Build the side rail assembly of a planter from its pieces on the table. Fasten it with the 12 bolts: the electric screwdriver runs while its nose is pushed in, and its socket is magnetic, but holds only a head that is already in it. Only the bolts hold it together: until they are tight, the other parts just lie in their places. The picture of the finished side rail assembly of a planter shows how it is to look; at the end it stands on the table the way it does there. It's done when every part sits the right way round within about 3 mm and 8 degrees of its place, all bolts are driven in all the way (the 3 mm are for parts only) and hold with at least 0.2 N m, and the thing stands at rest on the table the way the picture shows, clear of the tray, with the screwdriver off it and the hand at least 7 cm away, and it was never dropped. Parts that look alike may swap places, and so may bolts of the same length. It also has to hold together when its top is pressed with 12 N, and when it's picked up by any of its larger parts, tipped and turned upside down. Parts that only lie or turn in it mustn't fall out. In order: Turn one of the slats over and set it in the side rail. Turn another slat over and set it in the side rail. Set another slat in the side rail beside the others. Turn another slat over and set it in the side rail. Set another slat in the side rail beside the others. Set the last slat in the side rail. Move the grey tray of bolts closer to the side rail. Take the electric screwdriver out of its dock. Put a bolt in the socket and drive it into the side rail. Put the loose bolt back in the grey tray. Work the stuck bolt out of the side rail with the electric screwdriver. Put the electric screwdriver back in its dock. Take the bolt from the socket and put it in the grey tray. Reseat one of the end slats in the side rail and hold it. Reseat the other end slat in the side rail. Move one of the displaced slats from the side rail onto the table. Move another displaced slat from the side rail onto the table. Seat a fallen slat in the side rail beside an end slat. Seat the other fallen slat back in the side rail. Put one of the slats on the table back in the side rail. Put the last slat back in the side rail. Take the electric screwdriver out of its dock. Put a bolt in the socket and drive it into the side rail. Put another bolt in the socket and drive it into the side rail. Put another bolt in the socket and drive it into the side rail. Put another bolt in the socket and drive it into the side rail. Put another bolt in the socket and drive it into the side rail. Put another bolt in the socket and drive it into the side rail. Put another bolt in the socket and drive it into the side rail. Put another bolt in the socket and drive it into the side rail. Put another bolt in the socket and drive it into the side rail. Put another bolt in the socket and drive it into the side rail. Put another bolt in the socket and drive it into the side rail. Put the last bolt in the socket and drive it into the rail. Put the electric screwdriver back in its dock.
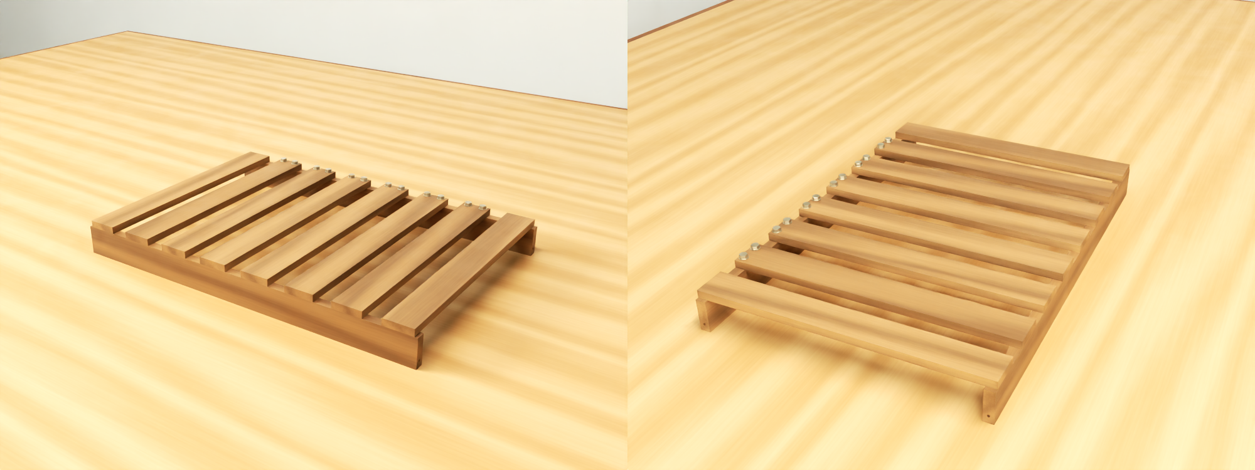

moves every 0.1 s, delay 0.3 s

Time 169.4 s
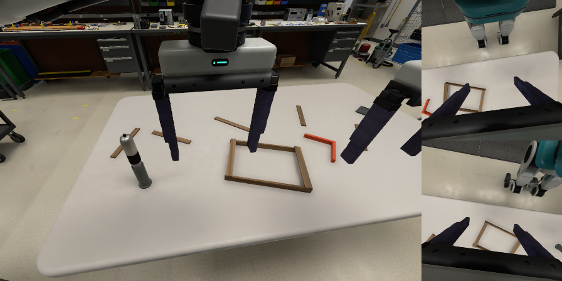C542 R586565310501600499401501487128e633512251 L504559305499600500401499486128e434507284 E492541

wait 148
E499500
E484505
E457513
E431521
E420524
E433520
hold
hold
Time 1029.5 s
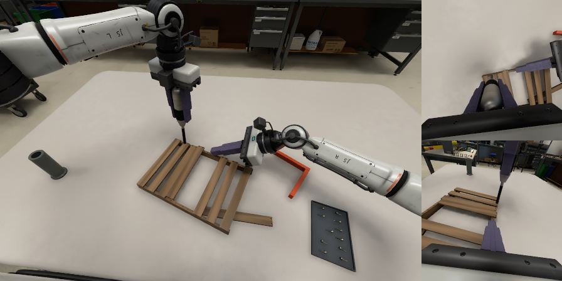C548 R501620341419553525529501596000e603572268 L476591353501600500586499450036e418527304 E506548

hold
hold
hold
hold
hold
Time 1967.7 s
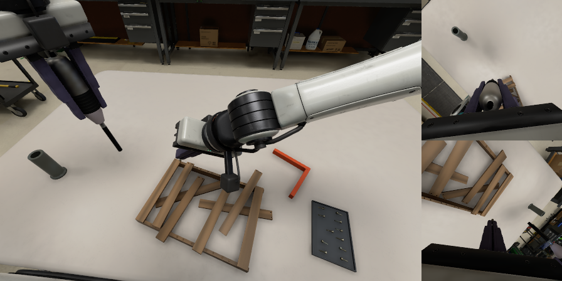C548 R478590318448578534415449488002e582508285 L436557320501600501560498580036e380515276 E506548

hold
R500500500500501500500
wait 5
R507499499498502498500e501492497
R518498497496505496500
R526498497494508495500
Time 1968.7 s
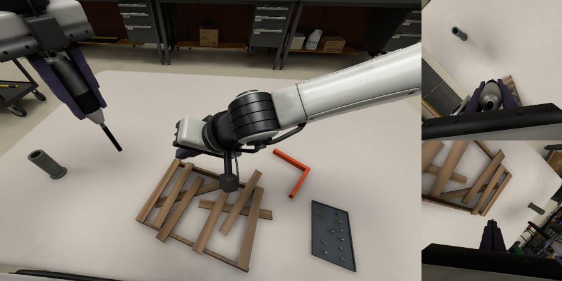C548 R478590318448578534415448489002e582509285 L436557320501600501560498580036e380515276 E506548

R530499496492509494500
R534498497490511493500e511486489
R537498496490512493500
R539497495489513492500
R541496494489513491500
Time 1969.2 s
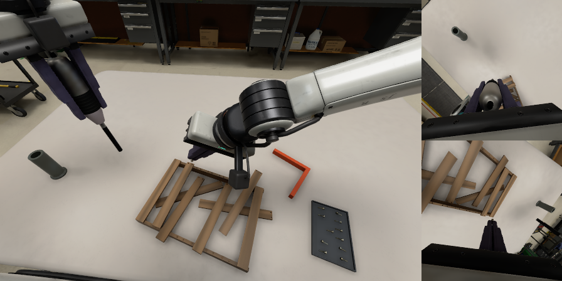C548 R488590317457584532411454503002e586504282 L437557320501600501560498580036e380515276 E506548

R541494495489513491500
R541494495489513492500e510493489
R541495494488513492500
R540496494489513492500
R538497494490512492500
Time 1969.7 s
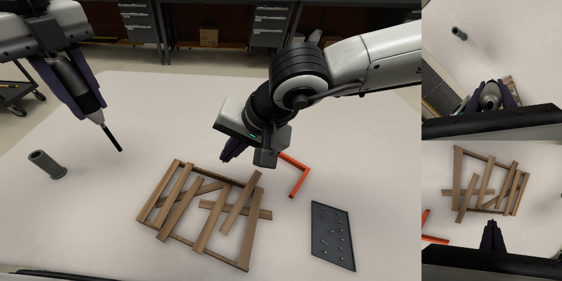C548 R508589314475594524410468529002e593499275 L436558320501600501560498580036e380515276 E506548

R536497495491511492500
R531497496491510493500e503496495
R526497496492509494500
R517497497495506496500
R508499499
